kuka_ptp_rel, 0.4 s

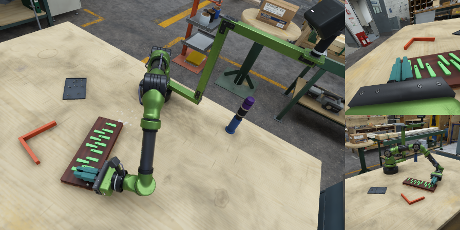R joints -29 68 3 70 -114 111 -77, 527 70 815, 35 -92 -18, -93 -36 0, 6. Camera 654 378 1460, -62 -24 -74, -53 83 18

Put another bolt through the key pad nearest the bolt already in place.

PTP_REL {A1 0.37, A2 0.57, A3 0.64, A4 -0.31, A5 -0.73, A6 0.41, A7 0.09}
GRIP(0.1)
